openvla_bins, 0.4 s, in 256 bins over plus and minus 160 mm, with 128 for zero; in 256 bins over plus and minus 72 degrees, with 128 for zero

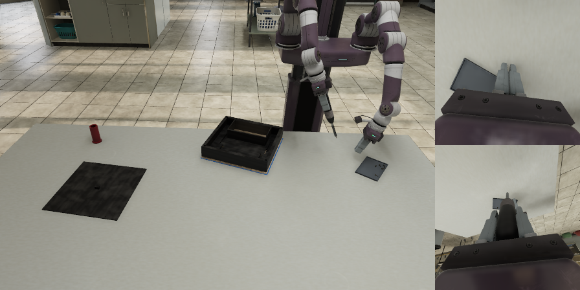R 468 -171 1351, 41 82 40, 34 -54 77, 35. L 643 20 1429, -32 76 57, 32 -48 82, 5. Base. Camera 877, 0 -83 -56

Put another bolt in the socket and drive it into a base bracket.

72 133 120 145 160 159 68 155 161 77 106 178 103 21 128 128 128
